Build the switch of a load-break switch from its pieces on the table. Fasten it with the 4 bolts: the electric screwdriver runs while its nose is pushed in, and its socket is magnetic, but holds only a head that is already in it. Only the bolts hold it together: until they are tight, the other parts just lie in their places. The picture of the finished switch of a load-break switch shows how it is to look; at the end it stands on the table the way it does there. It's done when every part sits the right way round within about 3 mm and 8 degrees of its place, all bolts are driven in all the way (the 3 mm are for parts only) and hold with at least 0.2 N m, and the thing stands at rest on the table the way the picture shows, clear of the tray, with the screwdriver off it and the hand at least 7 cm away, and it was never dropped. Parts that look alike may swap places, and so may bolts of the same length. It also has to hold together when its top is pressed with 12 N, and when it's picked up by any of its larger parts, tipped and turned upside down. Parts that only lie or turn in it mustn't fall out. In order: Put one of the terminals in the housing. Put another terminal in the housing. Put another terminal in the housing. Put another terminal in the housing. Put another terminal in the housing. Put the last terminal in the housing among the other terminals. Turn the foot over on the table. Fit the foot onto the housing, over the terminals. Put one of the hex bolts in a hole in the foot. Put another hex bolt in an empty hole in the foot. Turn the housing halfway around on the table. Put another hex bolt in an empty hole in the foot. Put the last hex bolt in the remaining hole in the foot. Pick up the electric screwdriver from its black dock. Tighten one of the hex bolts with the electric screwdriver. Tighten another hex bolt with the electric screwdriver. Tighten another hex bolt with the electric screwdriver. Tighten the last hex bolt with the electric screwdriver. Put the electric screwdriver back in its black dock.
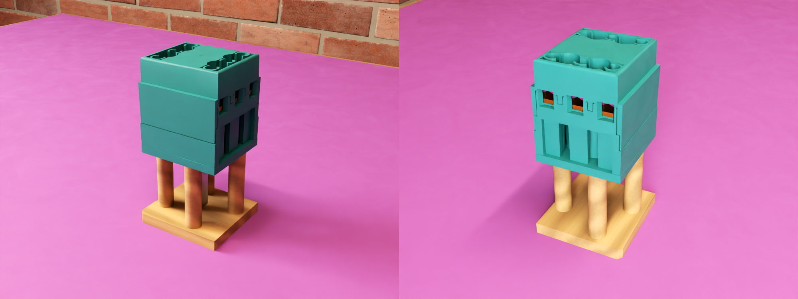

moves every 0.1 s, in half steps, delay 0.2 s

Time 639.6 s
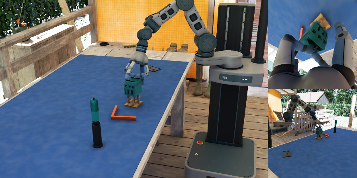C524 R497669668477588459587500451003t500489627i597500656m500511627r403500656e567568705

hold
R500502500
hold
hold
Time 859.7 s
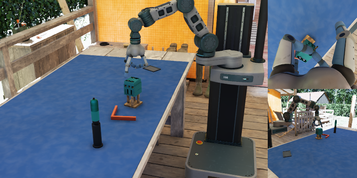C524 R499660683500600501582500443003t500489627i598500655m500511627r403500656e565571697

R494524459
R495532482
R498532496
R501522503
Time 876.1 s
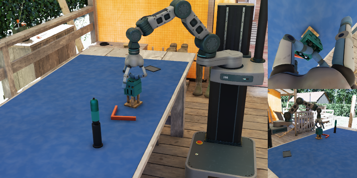C524 R497670670500600500582500442003t500489627i612500648m500511628r398500653e561576690

hold
hold
hold
R498498499499500502500t500503498i499500500m500495496r501500501
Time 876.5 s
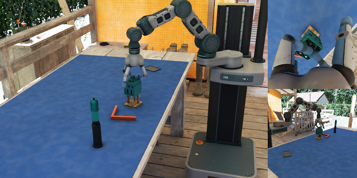C524 R497670670499600499582500442003t500489628i612500648m500511628r398500654e561575690

R497496498495500504500i499500501m500495495r503500501
R498494499491500506500t500503497i498500502r504500502
R499494502486500510500i495500503
R502496501482500512500i497500502r502500501
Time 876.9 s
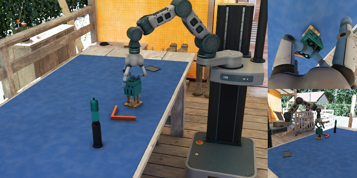C524 R497669670497600496582500442003t500489628i611500649m500511628r400500654e561575691

R503496499481500514500
R502494501478500514500i498500501
R503494502474500517500
R505494503473500518500r501500500
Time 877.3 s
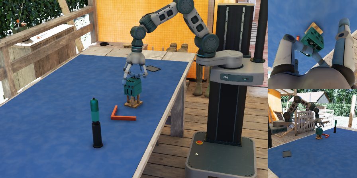C524 R497669669488598485582501442003t500489628i608500651m500511628r402500656e565571695

R506494502472500520500i497500501
R505494503473500518500t500503498i497500502
R506496506474500517500i496500502
R503498507482500512500i496500502
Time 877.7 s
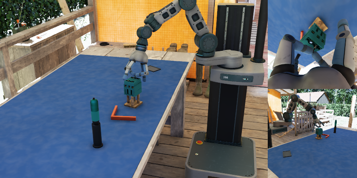C524 R497667669476591467582501442003t500489627i604500653m500511627r403500656e570567702

R502498504488500507500i498500501
R502500501i498500501
R501502506i498500501
hold
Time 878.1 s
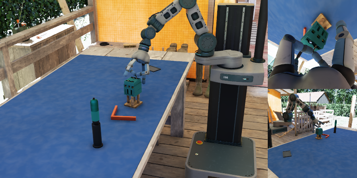C524 R498666670469585457582500442003t500489628i601500655m500511627r403500656e571566708

R502504504
R503504502
R503502502i499500500
R502500504
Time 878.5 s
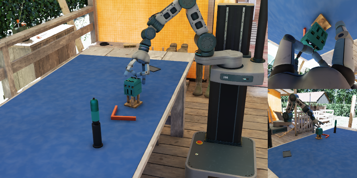C524 R498667671469585456582500442003t500489628i599500655m500511627r403500656e571566708

Ri499500500
hold
hold
hold
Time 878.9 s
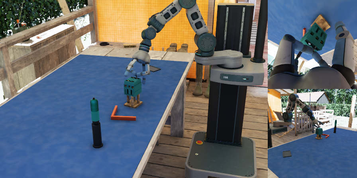C524 R498667671469585456582500442003t500489628i598500656m500511627r403500656e571566709

Rt500503497
hold
hold
hold
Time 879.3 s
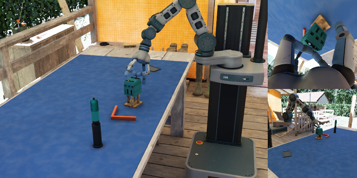C524 R498667671469585456582500442003t500489628i597500656m500511627r403500656e571566709

hold
hold
hold
R499498497499500502500
R499498494497500505500
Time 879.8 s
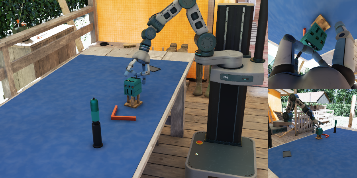C524 R498667671469585456582500442003t500489628i597500656m500511627r403500656e571566709

R499496494495500504500
R496498495495500504500
R496500495496500502500
hold
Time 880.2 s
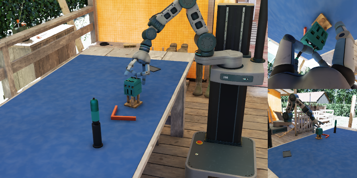C524 R498667670468583455582501442003t500489628i598500656m500511627r403500656e571566709

R499500497
hold
R500502500
R500504500
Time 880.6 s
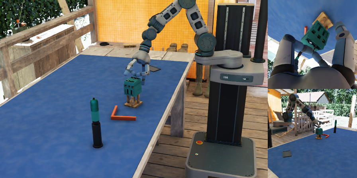C524 R498667669467582453582500442003t500489628i598500656m500511627r403500656e571566709

R500506500
R500504500
R500502500499500502500
R503502499
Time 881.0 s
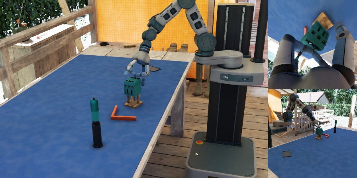C524 R497668669467582453582500442003t500489628i598500656m500511627r403500656e570567709

R502502501496500502500
R497500501495500504500m500496496
hold
R501498498496500502500
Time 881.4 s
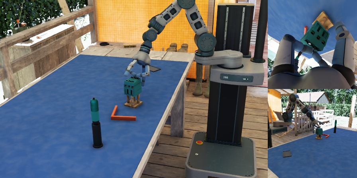C524 R498668669466581452582500442003t500489628i598500656m500511627r403500656e570567710

R504498498495500504500
R501500503495500504500
R498500503493500503500
R500500500493500503500
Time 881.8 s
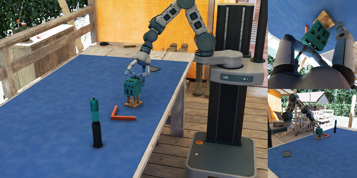C524 R498668669464578450582501442003t500489627i598500656m500511627r403500656e570567711

R503500499494500506500
R502500501494500506500
R501502503495500504500
R501502503493500503500
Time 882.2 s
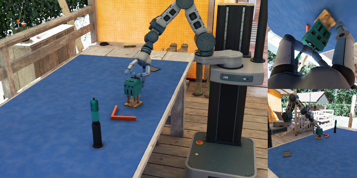C524 R498668669462575446582500442003t500489627i598500656m500511627r403500656e569567712

R503502499493500503500
R502502501495500504500
R500502500495500504500
R500502500
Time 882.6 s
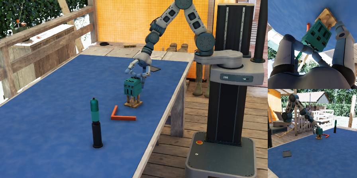C524 R498668670460572443582500442003t500489627i598500656m500511627r403500656e568568714

R502502501
R503502499
hold
hold
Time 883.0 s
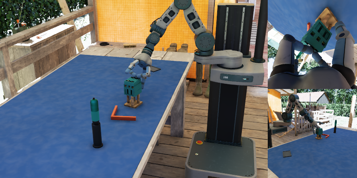C524 R498668670459570442582500442003t500489627i598500656m500511627r403500656e567568715

hold
hold
hold
hold
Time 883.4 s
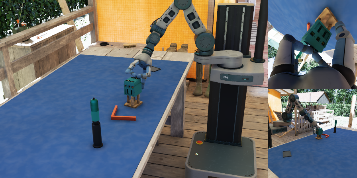C524 R498669670459570442582500442003t500489627i598500656m500511627r403500656e567569715

Rt500501499m500498498
Rt500500499m500500499
Rt500498500m500502500
Rt500495500m500505500
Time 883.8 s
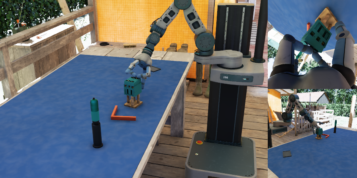C524 R498669670459570442582500442003t500489627i598500656m500511627r403500656e567569715

Rt500494500i508500496m500506500r492500496
Rt500495500i515500492m500504500r486500492
Ri515500491r481500488
Ri514500490r485500490
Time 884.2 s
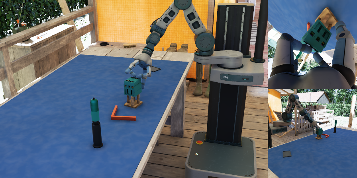C524 R498669670459570442582500442013t500484627i601500654m500516627r400500654e567569715

Ri513500490r490500493
Rr494500496
Ri506500495r495500497
Ri504500497r496500497
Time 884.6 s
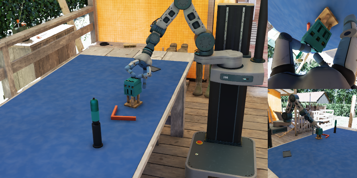C524 R498669670459570442582500442015t500482627i619500643m500517627r383500643e567569715

Rr496500497
hold
hold
Rr499500499
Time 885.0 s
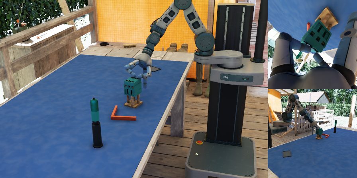C524 R498669670459570442582500442015t500482627i624500638m500517627r377500639e567569715

R500498500
R502492504503500499500
R504486505507500497500
R504488501521498487500
R500492493537496474500
R495492487553496464500
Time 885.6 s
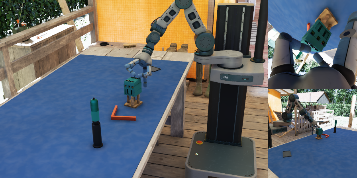C524 R498667670459572443582501442015t500482627i624500638m500517627r376500638e569567715

R492490487563496460500
R495490487560496461500
R497492486552498465500
R498494489540498474500
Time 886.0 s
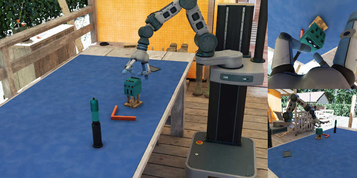C524 R498666670479593470584501445015t500482627i624500638m500517627r376500638e570567703

R499496490528498483500
R499498494516500491500
hold
hold
